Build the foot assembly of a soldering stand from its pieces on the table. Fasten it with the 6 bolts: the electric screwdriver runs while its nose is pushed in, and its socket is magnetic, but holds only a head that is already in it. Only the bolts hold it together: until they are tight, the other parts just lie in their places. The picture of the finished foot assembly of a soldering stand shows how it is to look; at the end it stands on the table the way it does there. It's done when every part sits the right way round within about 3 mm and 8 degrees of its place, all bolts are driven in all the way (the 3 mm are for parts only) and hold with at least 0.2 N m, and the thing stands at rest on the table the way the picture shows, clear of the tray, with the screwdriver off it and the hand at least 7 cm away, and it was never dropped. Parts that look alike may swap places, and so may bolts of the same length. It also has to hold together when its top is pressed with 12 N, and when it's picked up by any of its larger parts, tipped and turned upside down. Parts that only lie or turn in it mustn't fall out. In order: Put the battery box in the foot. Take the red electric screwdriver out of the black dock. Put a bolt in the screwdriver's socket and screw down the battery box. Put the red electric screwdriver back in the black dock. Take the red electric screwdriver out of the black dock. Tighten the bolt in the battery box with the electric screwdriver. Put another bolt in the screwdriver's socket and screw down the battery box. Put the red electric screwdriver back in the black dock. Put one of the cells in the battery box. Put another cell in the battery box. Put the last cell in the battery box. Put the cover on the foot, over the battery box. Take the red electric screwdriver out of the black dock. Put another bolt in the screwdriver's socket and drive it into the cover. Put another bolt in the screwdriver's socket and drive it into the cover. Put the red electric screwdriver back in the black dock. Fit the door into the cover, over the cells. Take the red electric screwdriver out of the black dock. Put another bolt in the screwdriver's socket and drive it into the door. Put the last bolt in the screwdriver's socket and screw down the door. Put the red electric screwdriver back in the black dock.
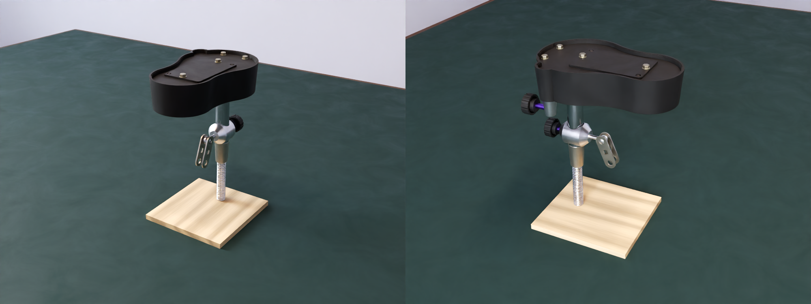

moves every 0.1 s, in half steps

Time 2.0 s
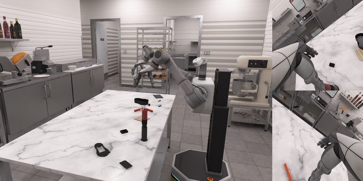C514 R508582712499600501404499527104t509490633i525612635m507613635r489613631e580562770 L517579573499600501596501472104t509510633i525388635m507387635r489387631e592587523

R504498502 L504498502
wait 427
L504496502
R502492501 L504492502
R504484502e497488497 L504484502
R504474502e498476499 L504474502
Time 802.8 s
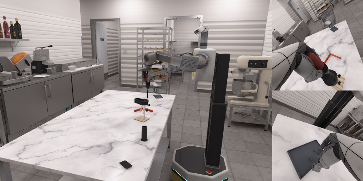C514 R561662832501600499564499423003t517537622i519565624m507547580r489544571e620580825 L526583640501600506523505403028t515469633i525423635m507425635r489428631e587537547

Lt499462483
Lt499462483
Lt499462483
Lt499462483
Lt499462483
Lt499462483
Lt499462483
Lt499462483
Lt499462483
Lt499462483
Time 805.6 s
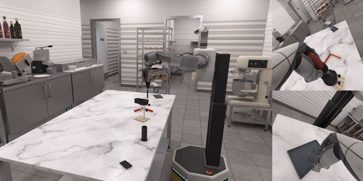C514 R561662832501600499564499423003t517537622i519565624m507547580r489544571e620580825 L526583640501600506523505403028t515469633i525423635m507425635r489428631e587537547

Lt499462483
L503500499t499462483
L503506499t499462483
L503510499499500502500t499462483
L503510499t499462483
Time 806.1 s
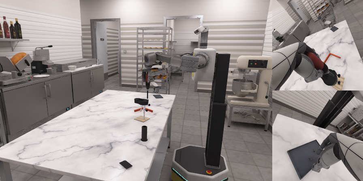C514 R561662832501600499564499423003t517537622i519565624m507547580r489544571e620580825 L525585640501600505523505403028t515469633i525423635m507425635r489428631e587538547

L504508500t499462483
L504504500t499462483
Lt499462483
L503496499t499462483
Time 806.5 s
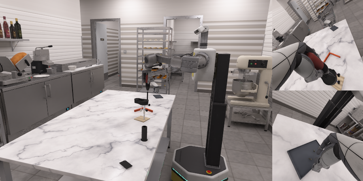C514 R562662832501600499564499423003t517537622i519565624m507547580r489544571e620580825 L526587640501600505523505403028t515469633i525423635m507425635r489428631e587539547

Lt499462483
Lt499462483
Lt499462483
Lt498462483
Lt498462483
Lt498462483
L504496500t498462483
L505498498t498462483
L505500498t498462483
L504500500t498462483
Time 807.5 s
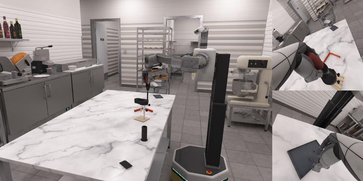C514 R562662832501600499564499423003t517537622i519565624m507547580r489544571e620580825 L526587640500600505523505403028t515469633i525423635m507425635r489428631e588539547

L502500501t498462483
L502500501t498462483
L502500501t498462483
Lt498462483i497529490
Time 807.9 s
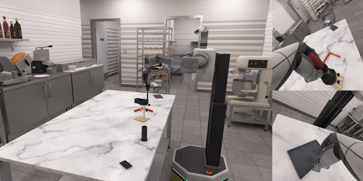C514 R561662832501600499564499423003t517537622i519565624m507547580r489544571e620580825 L526588640501600505523505403028t515469633i525423635m507425635r489428631e587540547

L504498502t498462483
L504500500t498462483m500510496
Lt498462483i497529489
Lt498462483
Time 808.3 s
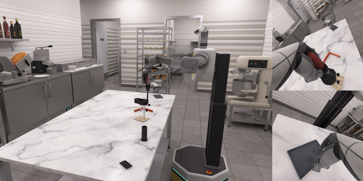C514 R561662832501600499564499423003t517537622i519565624m507547580r489544571e620580825 L526589640500600505523505403028t516469633i527424635m507425635r489428631e587540547

Lt498462483
L502496501t498462483
Lt498462483
Lt498462483
Lt499462483
L504498500t499462483
L503500499t499462483
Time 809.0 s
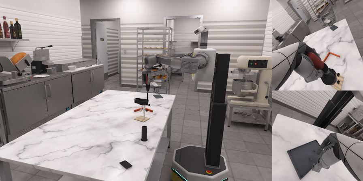C514 R561662832501600499564499423003t517537622i519565624m507547580r489544571e620580825 L526589640500600505523505403028t516469633i527424635m507425635r489428631e587540547

L503502499t499462483
L503504499t499462483
L504504500t499462483
L503504499t499462483
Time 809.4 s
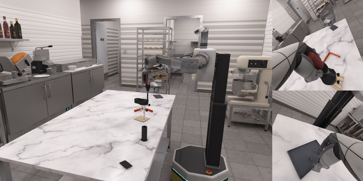C514 R562662832501600499564499423003t517537622i519565624m507547580r489544571e619580825 L526589640500600505523505403028t516469633i527424635m507425634r489428631e587540547

L503504499t499462483m500510497
Lt499462483
L503504499t499462483
Lt499462483
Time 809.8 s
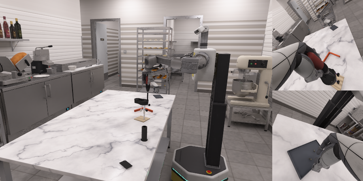C514 R562662832501600499564499423003t517537622i519565624m507547580r489544571e619580825 L526589640500600505523505403028t516468633i527424635m507425635r489428631e587541547

Lt500462483
L503504499t500462483
Lt500462483
L503504499t500462483
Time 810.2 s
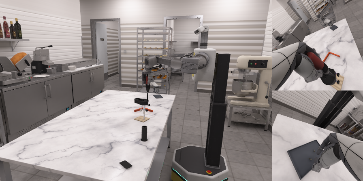C514 R562662832501600499564499423003t517537622i519565624m507547580r489544571e619580825 L526590640500600505523505403028t516468633i527424635m508425635r489428631e587541547

Lt500462483
L503504499t500462483
Lt500462483
L503504499t500462483
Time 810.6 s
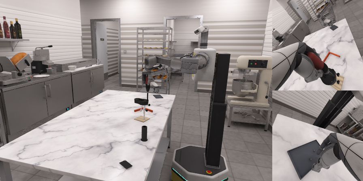C514 R562662832501600499564499423003t517537622i519565624m507547580r489544571e619580825 L526590640500600505523505403028t516468633i527424635m508425635r489428631e587541547

Lt500462483
Lt500462483
L503504499t501462483
Lt501462483
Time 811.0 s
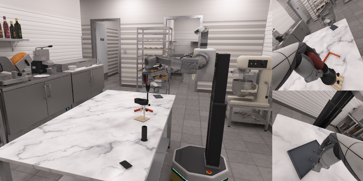C514 R562662832501600499564499423003t517537622i519565624m507547580r489544571e619580825 L526590640500600505523505403028t516468633i527424635m508425635r489428631e587541547

Lt501462483
Lt501462483
Lt501462483i495529489
L503504499t501462483
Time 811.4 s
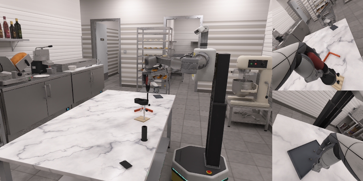C514 R562662832501600499564499423003t517537622i519565624m507547580r489544571e619580825 L526590640500600505523505403028t516468633i528424635m508425635r489428631e587541547

Lt501462483
Lt501462483
L503504499t501462483i494529489
Lt501462483
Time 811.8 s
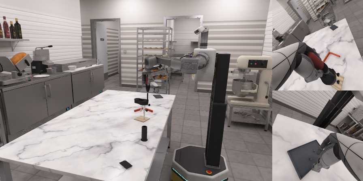C514 R562662832501600499564499423003t517537622i519565624m507547580r489544571e619580825 L526590640500600505523505403028t516468633i527424635m508425635r489428631e587541547

Lt502462483
L504506500t502462483
L503506499t502462483
Lt502462483
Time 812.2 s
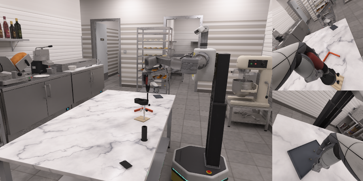C514 R562662832501600499564499423003t517537622i519565624m507547580r489544571e619580825 L526591640500600505523505403028t516469633i525423635m507425635r489428631e587541547

Lt502462483
Lt501462483
Lt501462483
Lt501462483
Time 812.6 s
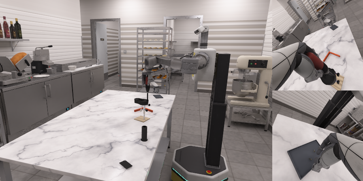C514 R562662832501600499564499423003t517537622i519565624m507547580r489544571e619580825 L526591640500600505524505403028t516469633i524423635m507425635r489428631e587541547

Lt501462483
Lt501462483
Lt501462483
Lt501462483
Lt501462483
Lt501462483
Lt501462483
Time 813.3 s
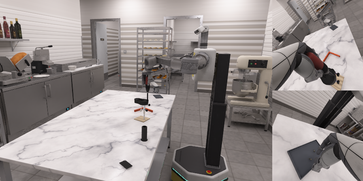C514 R562662832501600499564499423003t517537622i519565624m507547580r489544571e619580825 L526591640500600505523505403028t516469633i524423635m507425635r489428631e587541547

Lt501462483
Lt501462483
Lt501462483
Lt501462483
L503500499t501462483
L503494499t501462483
L503488499t500462483
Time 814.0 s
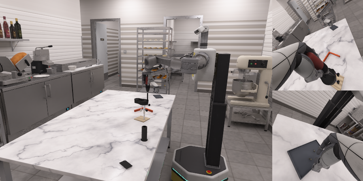C514 R562662832501600499564499423003t517537622i519565624m507547580r489544571e619580825 L526590640500600505523505403028t516469633i524423635m507425635r489428631e587541547

L503486499t500462483
L504482500t500462483
L504480500t500462483
L504486500t500462483
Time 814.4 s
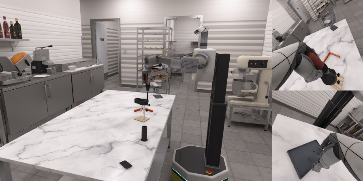C514 R561662832501600499564499423003t517537622i519565624m507547580r489544571e620580825 L526588640501600505523505403028t515469633i524423635m507425635r489428631e587540547

Lt500462483
L503496499t500462483
Lt500462483
Lt500462483
Lt500462483
Lt500462483
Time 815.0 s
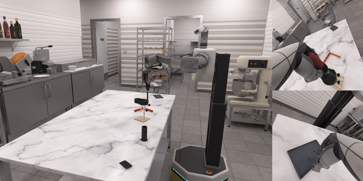C514 R562662832501600499564499423003t517537622i519565624m507547580r489544571e620580825 L526587640500600505523505403028t515469633i524423635m507425635r489428631e587539547

Lt500462483
Lt500462483
Lt500462483
L503494499t500462483
L503484499t500462483
L503472499t500462483
L504466500t500462483
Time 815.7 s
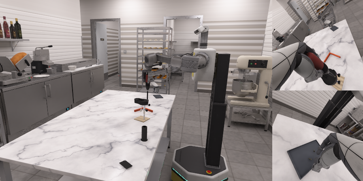C514 R561662832501600499564499423003t517537622i519565624m507547580r489544571e620580825 L526585640500600505523505403028t515469633i524423635m507425635r489428631e587538547

L504468500t500462483
L503478499t499462483
L503488499t499462483
Lt499462483
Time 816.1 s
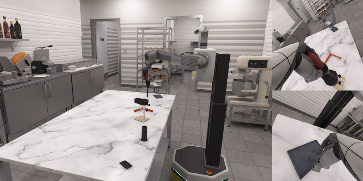C514 R562662832501600499564499423003t517537622i519565624m507547580r489544571e620580825 L526581640500600505523505403028t515469633i524423635m507425635r489428631e587536547

Lt499462483
Lt499462483
Lt499462483
Lt499462483i498529489
Lt499462483
Lt499462483
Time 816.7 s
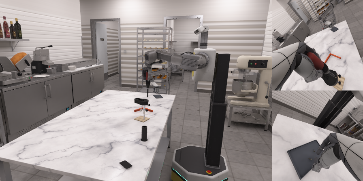C514 R561662832501600499564499423003t517537622i519565624m507547580r489544571e620580825 L526581640500600505523505403028t516469633i527424635m507425635r489428631e587536547

Lt499462483
Lt499462483
Lt499462483
Lt499462483
Lt499462483
Lt499462483
Lt499462483
Lt500462483
Lt500462483
Lt500462483
Lt500462483
Lt500462483
Lt500462483
Lt500462483
Lt500462483
Lt500462483
Lt500462483
Lt500462483
Lt500462483
Lt500462483
Lt500462483
Lt500462483
Lt501462483
Lt501462483
Lt501462483
Lt501462483
Lt501462483m500511496
Lt501462483
Lt501462483
Lt501462483
Lt501462483
Lt501462483
Lt501462483
Lt501462483
Lt501462483
Lt502462483
Lt502462483
Lt502462483
Lt502462483
R505506502 Lt502462483
R507514503500498500500 Lt502461483
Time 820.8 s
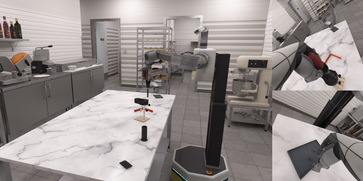C514 R562662832501600499564499423003t517537622i519565624m507547580r489544571e619581825 L526581640500600505523505403028t515469633i527424635m508425635r489428631e587536547

R510524502 Lt502461483
R509532504500496500500 Lt502461483
R507532503 Lt502461482
R506526501 Lt502461482
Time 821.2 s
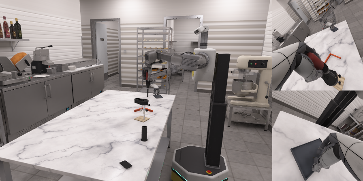C514 R563669833501600498565498424003t517537622i519565624m507547580r489544571e617584822 L526581640500600505523505403028t515469633i527424635m508425635r489428631e587536547

R504516500 Lt502461482
Lt503461482
Lt503461482
R503498499 Lt503461482
Lt503461482
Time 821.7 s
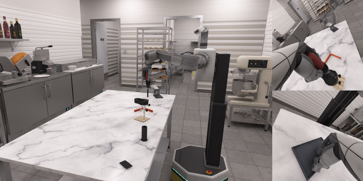C514 R563671833501600499566498424003t517537622i519565624m507547580r489544571e617585821 L526581640500600505523505403028t515469633i527424635m508425635r489428631e587536547

Lt503461482
Lt503461482i495529489
Lt503461482
R503500499 Lt503461482
Lt503461482
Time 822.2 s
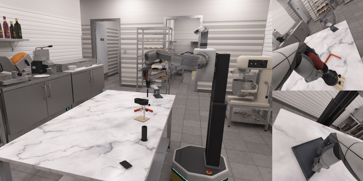C514 R563671833501600499566498424003t517537622i519565624m507547580r489544571e617585821 L526581640500600505523505403028t515469633i524423635m507425635r489428631e587536547

R503500499 Lt503461482
R503500499 Lt503461482
Lt503461482
R503500499t500501500i500499500 Lt503461482
Rt500503499i500498499m500500499r500500499 Lt503461482
Rt500504499i500496499m500500497r500500497 Lt503461482
Rt501505499i501496499m500500496r500500497 Lt503461482
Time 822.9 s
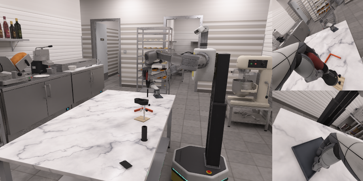C514 R563672833501600498566498425000t518539622i519563623m507547579r489544570e617585821 L526581640500600505523505403028t515469633i524423635m507425635r489428631e587536547

Rt500504499i501496499m500500496r500500497 Lt503461482
Rt500503499i500497499m500500497r500500497 Lt503461482
Ri500498500m500500497r500500497 Lt503461482
R503500499t500502500i500498500m500500497r500501497 Lt503461482
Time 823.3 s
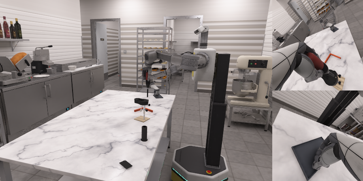C514 R563672833501600499566498425000t519543621i520559622m507547574r489544566e617585821 L526581640500600505523505403028t515469633i524423635m507425635r489428631e587536547

Rt500502500m500500497r500501497 Lt503461482
Rt500502500i500498500m500500497r500501497 Lt503461482
R502500501t500503500i500498500m500500497 Lt503461482i498529490
Rm500501498r500501498 Lt503461482
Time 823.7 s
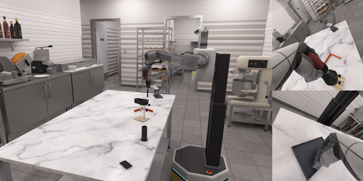C514 R563672833501600499566498425000t519544621i520557622m507547570r489545562e616585820 L526581640500600505523505403028t515469633i525423635m507425635r489428631e587536547

R504502500t500503499i500498499 Lt503461482
Rt500503499 Lt503461482
Rt500503499 Lt503461482
Ri500498500m500500501r500500501 Lt503461482
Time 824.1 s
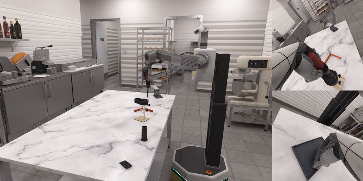C514 R563672833501600499566498425000t519545621i520557622m507548569r489546561e616585820 L526581640500600505523505403028t515469633i527424635m508425635r489428631e587536547

Lt503461482
Lt503461482
Rt500503499 Lt503461482
Rt500503499 Lt503461482
Rt500503499 Lt504461482
Rt500503499 Lt504461482
Rt500503499 Lt504461482
Rt500503499e507550475 Lt504461482i495529489
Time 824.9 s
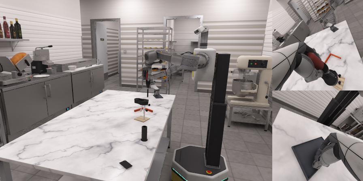C514 R563672833501600499566499425000t519545621i520557622m507548570r489546562e616585820 L526581640500600505523505403028t515469633i527424635m508425635r489428631e587536547

Rt500503499 Lt504461482
R506502501t500504499i500497499 Lt504461482
Rt500504499 Lt504461482
Rt500503499 Lt504461482
Rt500503499 Lt504461482
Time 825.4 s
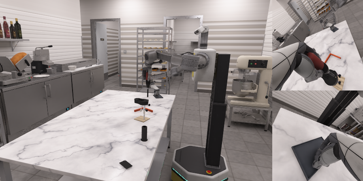C514 R563672833501600499566498424000t519545622i520557622m507548570r489546562e618591818 L526581640500600505523505403028t515469633i527424635m508425635r489428631e587537547

Rt500503499 Lt505461482
Rt500503499 Lt505461482
Rt500503499 Lt505461482
Rt500503499 Lt505461482
R504500500t500503499 Lt505461482
R504496500t500503499 Lt505461482
R503490499502500501500 Lt505461482
R498482490508502501500 Lt505461482
